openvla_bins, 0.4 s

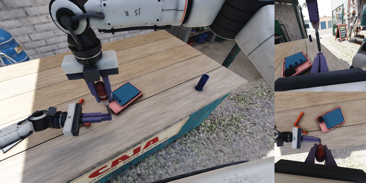R -117 21 413, 0 64 76, 98 -15 12, 30. L -127 114 519, 96 0 29, 19 74 -64, 3. Base. Camera 558, 0 -65 -76

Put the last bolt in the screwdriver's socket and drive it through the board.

128 129 131 128 113 111 1 128 128 128 128 128 128 0 128 128 128
